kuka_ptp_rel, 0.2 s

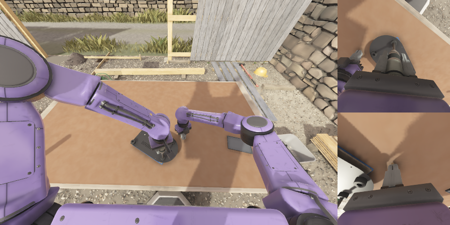R joints 78 18 71 72 -61 -91 -128, 499 -89 22, -18 -10 -98, 50 -87 0, 2. L joints 135 7 43 123 -45 -46 112, 352 41 170, -1 0 -100, -34 94 0, 34. Torso joints 777. Base. Camera 126 2 728, 64 1 -77, 2 -100 0

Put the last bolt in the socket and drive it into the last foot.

R: PTP_REL {A1 1.23, A2 0.02, A3 -1.36, A4 -1.47, A5 5.06, A6 0.54, A7 11.35}
R: GRIP(0.0)
L: PTP_REL {A1 0.03, A2 0.00, A3 0.13, A4 -0.09, A5 0.19, A6 -0.17, A7 -0.02}
L: GRIP(9.9)
